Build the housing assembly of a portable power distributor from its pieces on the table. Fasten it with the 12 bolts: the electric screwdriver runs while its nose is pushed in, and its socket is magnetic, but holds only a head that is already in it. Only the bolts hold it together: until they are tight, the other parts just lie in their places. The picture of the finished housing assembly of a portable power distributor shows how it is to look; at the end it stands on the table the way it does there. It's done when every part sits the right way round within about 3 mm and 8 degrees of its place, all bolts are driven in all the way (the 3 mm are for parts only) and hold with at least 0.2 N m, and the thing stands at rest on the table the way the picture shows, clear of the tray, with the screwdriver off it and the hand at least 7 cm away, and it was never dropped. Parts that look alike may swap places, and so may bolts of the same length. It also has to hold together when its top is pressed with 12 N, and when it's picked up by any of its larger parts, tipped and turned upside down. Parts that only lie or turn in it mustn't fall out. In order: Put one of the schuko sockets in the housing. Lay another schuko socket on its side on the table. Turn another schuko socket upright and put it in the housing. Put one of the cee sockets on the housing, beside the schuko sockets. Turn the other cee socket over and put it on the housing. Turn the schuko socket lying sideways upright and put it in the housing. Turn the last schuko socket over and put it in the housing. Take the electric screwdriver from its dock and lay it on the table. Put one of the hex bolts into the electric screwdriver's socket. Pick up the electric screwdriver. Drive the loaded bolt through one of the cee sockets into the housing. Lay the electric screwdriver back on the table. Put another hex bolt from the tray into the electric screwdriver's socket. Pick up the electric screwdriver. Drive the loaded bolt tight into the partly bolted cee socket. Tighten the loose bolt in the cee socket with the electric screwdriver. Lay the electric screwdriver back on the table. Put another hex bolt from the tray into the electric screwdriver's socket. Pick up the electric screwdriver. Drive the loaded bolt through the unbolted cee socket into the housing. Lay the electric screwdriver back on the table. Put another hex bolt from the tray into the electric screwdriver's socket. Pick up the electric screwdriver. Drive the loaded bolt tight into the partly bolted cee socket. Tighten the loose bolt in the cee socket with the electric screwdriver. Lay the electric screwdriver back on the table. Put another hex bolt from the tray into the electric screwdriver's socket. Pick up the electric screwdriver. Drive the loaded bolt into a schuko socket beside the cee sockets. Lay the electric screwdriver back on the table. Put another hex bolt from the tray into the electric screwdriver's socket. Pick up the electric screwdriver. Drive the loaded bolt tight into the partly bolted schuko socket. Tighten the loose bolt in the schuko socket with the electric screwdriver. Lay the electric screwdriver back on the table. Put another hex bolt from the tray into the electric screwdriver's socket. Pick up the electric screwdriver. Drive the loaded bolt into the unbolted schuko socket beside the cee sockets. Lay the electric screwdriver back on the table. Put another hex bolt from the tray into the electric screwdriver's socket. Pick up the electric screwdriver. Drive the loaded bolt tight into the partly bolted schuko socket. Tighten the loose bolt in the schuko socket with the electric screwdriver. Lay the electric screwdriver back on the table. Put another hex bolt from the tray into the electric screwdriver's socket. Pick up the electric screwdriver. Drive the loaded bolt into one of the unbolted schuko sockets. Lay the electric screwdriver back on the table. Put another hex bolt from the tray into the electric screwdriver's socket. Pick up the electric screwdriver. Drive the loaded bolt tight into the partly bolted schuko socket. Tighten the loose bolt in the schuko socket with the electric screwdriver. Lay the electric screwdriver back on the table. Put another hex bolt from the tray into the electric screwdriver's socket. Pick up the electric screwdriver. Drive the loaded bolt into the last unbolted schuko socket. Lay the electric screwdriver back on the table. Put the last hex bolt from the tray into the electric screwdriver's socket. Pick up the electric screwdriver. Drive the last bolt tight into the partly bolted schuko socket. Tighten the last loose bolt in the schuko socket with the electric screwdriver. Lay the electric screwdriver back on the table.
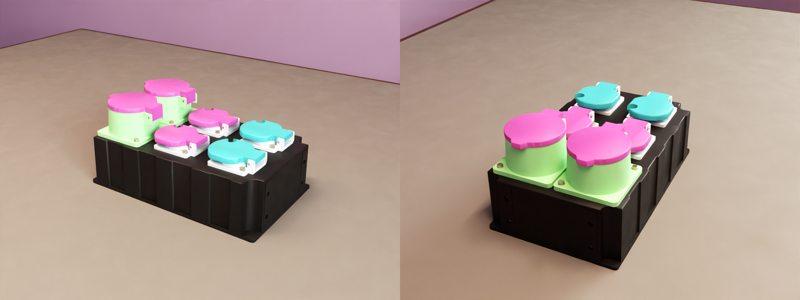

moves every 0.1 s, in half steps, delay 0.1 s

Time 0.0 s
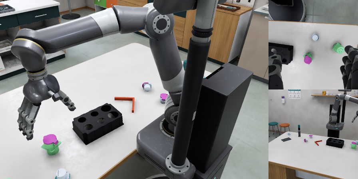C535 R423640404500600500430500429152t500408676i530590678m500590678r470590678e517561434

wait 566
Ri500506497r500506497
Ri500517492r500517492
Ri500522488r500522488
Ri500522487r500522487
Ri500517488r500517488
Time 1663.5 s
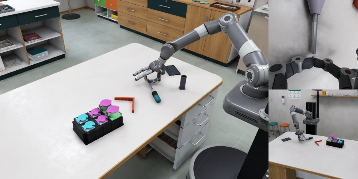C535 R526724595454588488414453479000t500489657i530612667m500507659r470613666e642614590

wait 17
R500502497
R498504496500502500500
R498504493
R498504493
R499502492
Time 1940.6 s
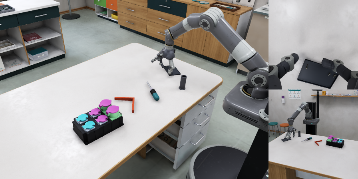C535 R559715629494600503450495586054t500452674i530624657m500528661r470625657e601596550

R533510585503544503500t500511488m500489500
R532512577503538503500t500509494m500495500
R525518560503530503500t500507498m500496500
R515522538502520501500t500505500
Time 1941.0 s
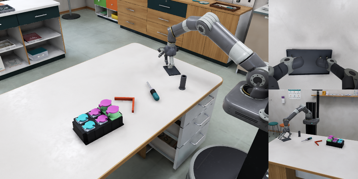C535 R567718649495600506484493598024t500468657i530624657m500515660r470625657e601608561

R509520523503512500500t500505501
R504516511t500511500
R502510504t500504499m500497498r500499500
R502506501500500500500t500507497i500496504m500490494r500497503
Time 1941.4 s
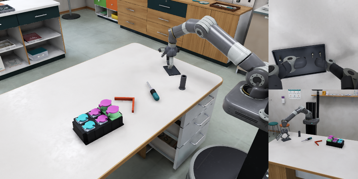C535 R569722654495600507492492599014t500476658i530624657m500513660r470625657e600611563

Rt500511494i500493506m500482489r500493506
Rt500513493i500493506m500481487r500493506
Rt500511495i500492506m500489493r500491508
Rt500502503i500506494m500512507r500508493
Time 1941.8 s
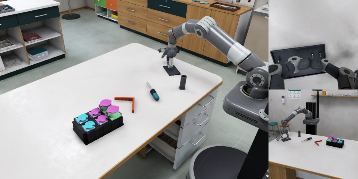C535 R569722654495600507492492599000t500483654i530618663m500502653r470616665e600612564

Ri500508493r500510491
Rt500500503r500508493
Rr500503497
Rt500500501
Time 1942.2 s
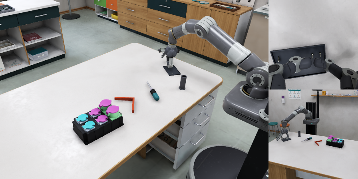C535 R569722654495600507492492599004t500484657i530624658m500512660r470623658e600612564

Rr500501499
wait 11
R500504500500498500500
R500510500500494500500
R500518500500494500500
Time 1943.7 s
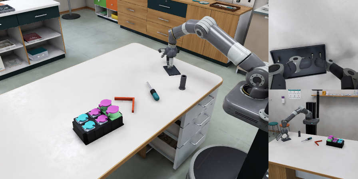C535 R569723654495600507491492599006t500484658i530624657m500513660r470624657e600612564

R500522500502494501500
R500522500
R500516500500498500500
R498510499
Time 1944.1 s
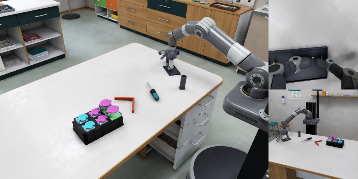C535 R569728654495600507487492599006t500484658i530624657m500513660r470625657e600613565

R498508499
hold
R499508502
hold
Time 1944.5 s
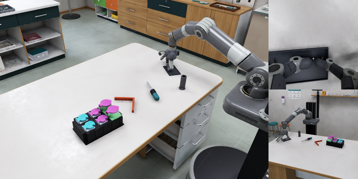C535 R569728654495600507487492599005t500485657i530624657m500513660r470625657e600614565

hold
Rt500498502
Rt500498503
hold
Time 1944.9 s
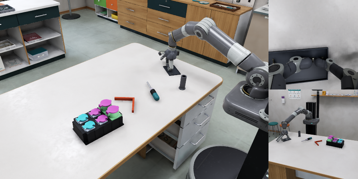C535 R569728654495600507487492599005t500485657i530624657m500513660r470625657e600614565

hold
Rt500501502m500497500
Rt500503501m500495500
R500508500t500503501m500495500
Rt500503501m500496500
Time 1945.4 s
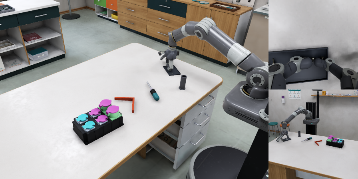C535 R569728654495600507487492599001t500486657i530624657m500511660r470625657e600614565

Rt500503501m500497500
hold
Rt500499500i500500501m500496498r500499501
Rt500501499i500496504m500494497r500495504
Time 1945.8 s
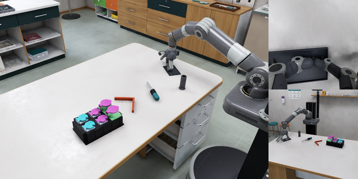C535 R569728654495600507487492599000t500489657i530625657m500509660r470624657e600614565

Ri500494505r500494505
R500502500t500502500i500495504m500493497r500493505
R500498500i500497502r500494505
R500490500t500503499i500495504m500492496r500495504
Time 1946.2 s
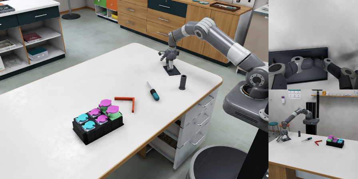C535 R569728654495600507487492599000t500489656i530619662m500508660r470618662e600614565

R501482498t500504498i500493505m500492495r500495504e498492493
R500484500t500505498i500493505m500491495r500494504
Ri500495503r500495504
Rt500506497i500495503m500490494r500495503
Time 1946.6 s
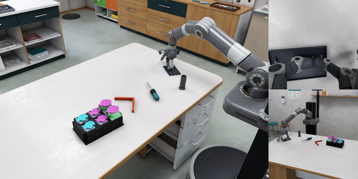C535 R569725654495600507487492599000t500488657i530613666m500507660r470612666e600613564

Ri500495503m500489494r500496502
Ri500496503r500497502
Rt500504498i500498501m500494496
Rt500502499i500501500m500497498
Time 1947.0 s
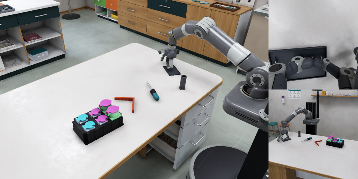C535 R569725654495600507487492599000t500489657i530607670m500506660r470607670e600613564

Rt500501500i500501499m500499500r500500499
Rt500499500i500501499m500501500r500500499
Rt500497500m500503500
Rt500496500m500504500
Rt500495500i500504497m500507500r500505498
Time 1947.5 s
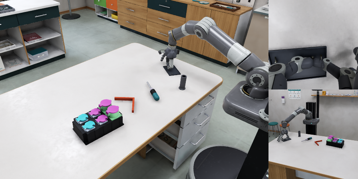C535 R569726654495600507487492599000t500487657i530608669m500508660r470607670e600613564

Ri500510493m500506500r500509494
Ri500513491r500512492
Ri500511492r500511491
Ri500507494m500501500r500508493
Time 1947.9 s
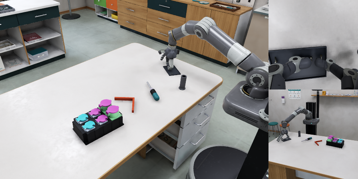C535 R569726654495600507487492599007t500483658i530616663m500514660r470615664e600613564

R501496498i500504497r500505496
R501486498i500503498
R500480500
R502486501
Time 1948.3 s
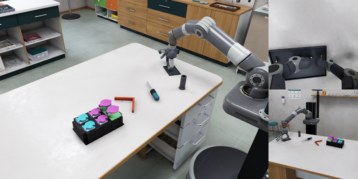C535 R569724654495600507487492599008t500483657i530625657m500514660r470625657e600612564

hold
R500500500
Rr500500499
hold
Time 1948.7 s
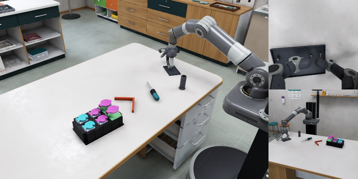C535 R569723654495600507487492599008t500483657i530625657m500515660r470624657e601611564

Rr500501499
Rr500503497
Rr500503497
Rr500505496
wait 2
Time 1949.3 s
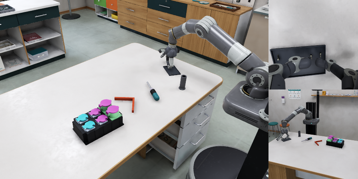C535 R569723654495600507487492599008t500483657i530625657m500515660r470620661e601611564

hold
Rr500502498
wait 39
R500500500500498500500t500501500m500499500r500502498
R501500498500494500500t500503499i500498502m500495498r500499500
R503498500500488500500t500505498i500494505m500492496r500496503
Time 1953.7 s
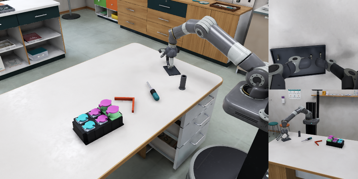C535 R569723654495600507486492599008t500483657i530625657m500514660r470622659e601611564

R504498498500484500500t500506498i500491508m500491496r500493505
R503498497499482502500t500499501i500502498m500503502r500503497
R501498498500486500500r500508494
R503500500500490500500
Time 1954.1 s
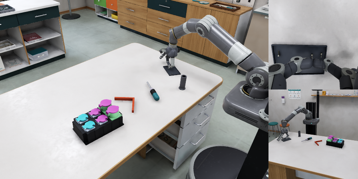C535 R569722653493600506475492597000t500487656i530619662m500508657r470612667e602610565

Rr500507494
R500500500r500505496
Rr500505496
hold
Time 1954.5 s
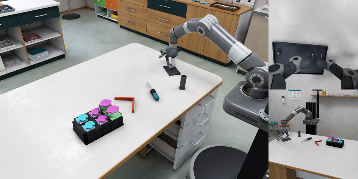C535 R570722653493600506471492595005t500485658i530624657m500513660r470619662e603610565

Rr500504496
hold
hold
hold
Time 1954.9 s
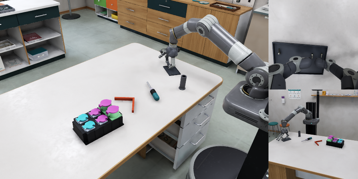C535 R570722653493600506471492595006t500484658i530624657m500513660r470623658e603610565

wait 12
R502506501
R502512501500498500500
R502520501500496500500
R500522500500496500500
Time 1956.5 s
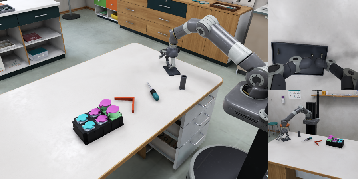C535 R570724653493600506471492595006t500484658i530624657m500513660r470624657e603610565

R500518500
R498512499
R498508499
R501508498
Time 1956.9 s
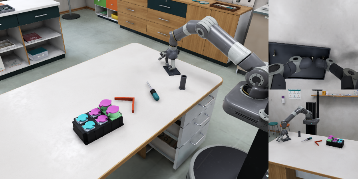C535 R570728653493600506469492595006t500484658i530624657m500513660r470624657e603612567

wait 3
Rt500499502
hold
hold
Rt500498502
hold
Rt500503501m500495500
Rt500504501
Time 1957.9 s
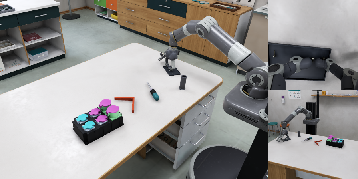C535 R570728653493600506469492595004t500485657i530624657m500512660r470624657e603613567

Rm500495500
Rt500503501m500497500
Rt500499500m500498499
Rt500503498i500497503m500492495r500497503
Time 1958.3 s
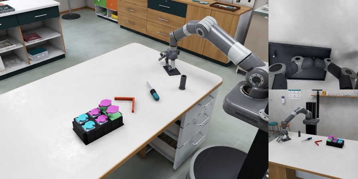C535 R570728653493600506469492595000t500489657i530624657m500509661r470624657e603613567

Rt500507496i500493506m500485491r500493506
R500504500t500510494i500493506m500482488r500493506
Rt500509495i500492506m500485491r500492506
R497500500t500506497i500492506m500489494r500492506
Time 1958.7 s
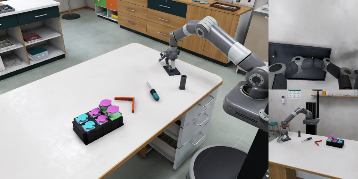C535 R570728653493600506469492595000t500489656i530617663m500506659r470617663e603613567

R497494500t500504498i500492506m500492496r500492506
R500486500t500502499m500496498r500492505
R500482500i500499500m500498498r500498501
R500488500i500504497r500502498
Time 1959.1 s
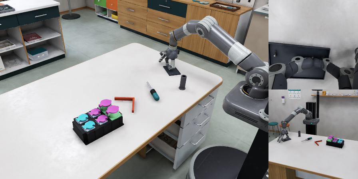C535 R570726653493600506469492595000t500489657i530610669m500506659r470608669e603612566

Rt500502499i500504497r500505496
Rr500505497
Ri500502499
Ri500502499r500502499
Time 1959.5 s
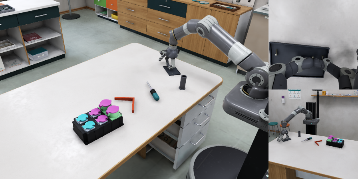C535 R570725653493600506469492595000t500489657i530614666m500507659r470614665e603611566

Ri500501499
Ri500504497
hold
Rr500501499
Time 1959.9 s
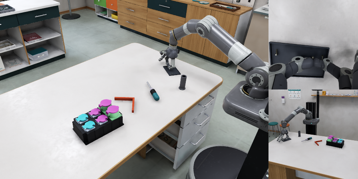C535 R570725653493600506469492595000t500489657i530615665m500507659r470615665e603611566

hold
hold
hold
hold
hold
hold
Rm500497499
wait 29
Rm500498499
hold
hold
hold
hold
hold
hold
hold
hold
hold
hold
hold
hold
hold
hold
hold
hold
hold
Rt500502498
hold
hold
hold
hold
hold
hold
hold
hold
hold
hold
hold
hold
hold
hold
hold
hold
hold
hold
hold
R495496496500496500500r500499501
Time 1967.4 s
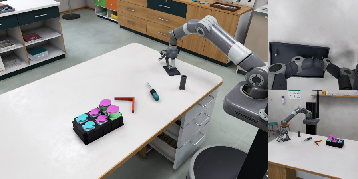C535 R570725653493600506469492595000t500489657i530619662m500506659r470615664e603611566

R492490491502492501500i500499500r500498502
R482486477504482501500i500499501r500496503
R471484466506472502500i500498501r500495503
R454482449507460504500i500499500r500496503
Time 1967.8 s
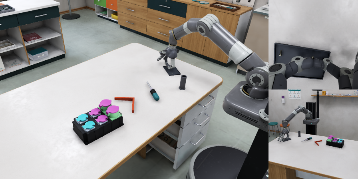C535 R567723650491599507459490591000t500489657i530615665m500506659r470613666e603608564

R445484435509448505500i500498501m500499500r500494504e497456461
R438490427510442506500r500494504
R438498427510442506500t500501499r500497501
R437498426509440508500i500506496
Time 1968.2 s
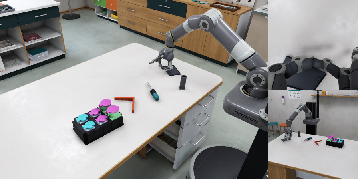C535 R554720635484598510428481567000t500489657i530608670m500506659r470606671e603599556

R434492424507440511500i500507495m500500501r500502499
R431490424504440511500i500507495r500503499
R430492428504440511500i500505496r500503499
R431494429503440513500r500502499
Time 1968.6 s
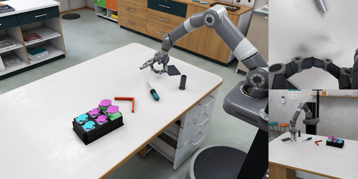C535 R537719617472596504406472521000t500489657i530613667m500507660r470609669e607593554

R437496429503442513500i500504497m500500499r500502498
R446504439501450511500r500503497
R456514450498460509500r500502498
R470520467498472506500m500499500
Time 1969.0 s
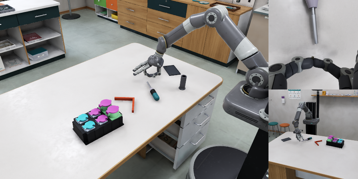C535 R525720603465593493408464484000t500489657i530616664m500507659r470612667e609595558

R483522480499484504500i500501499
R492518491499492504500
R497514497499498502500
hold
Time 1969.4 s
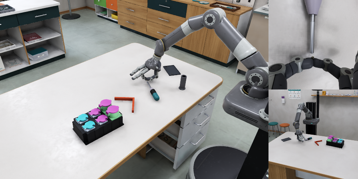C535 R522723600464593489411462476000t500489657i530615665m500507659r470612667e608597560

R501504498
hold
hold
hold
hold
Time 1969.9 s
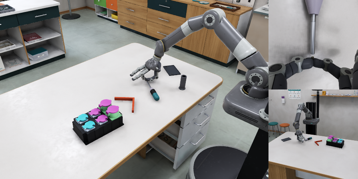C535 R522724600464593489410463477000t500489657i530614666m500507659r470612667e608598560

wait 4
Rr500501500
hold
hold
hold
Rr500500499
hold
Rr500500499
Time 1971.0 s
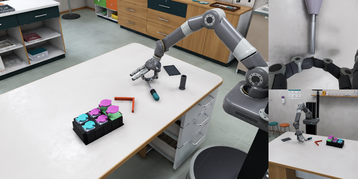C535 R522724600464593489410463477000t500489657i530614666m500507659r470612667e608598560

R501500496499500504500
R502500491499498507500
R504500493500498506500r500500501
R504502493
